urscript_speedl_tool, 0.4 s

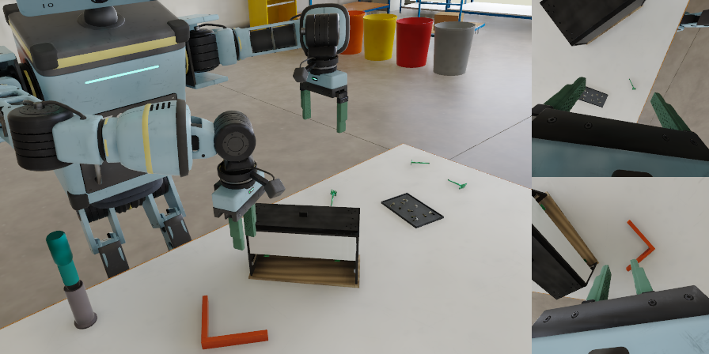R -76 504 695, 0 100 0, -45 0 -89, 34. L 109 404 1008, 0 100 0, -59 0 81, 110. Base. Camera 716, -3 48 88, 100 7 0

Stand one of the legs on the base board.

speedl(in_tool([-0.098, 0.093, 0.032, 0.12, 0.01, -0.33]), a=5) # right
rq_move(185) # right
speedl(in_tool([0.000, 0.000, 0.000, 0.00, 0.00, 0.00]), a=5) # left
rq_move(0) # left
set_base([0.000, 0.000, 0.000])
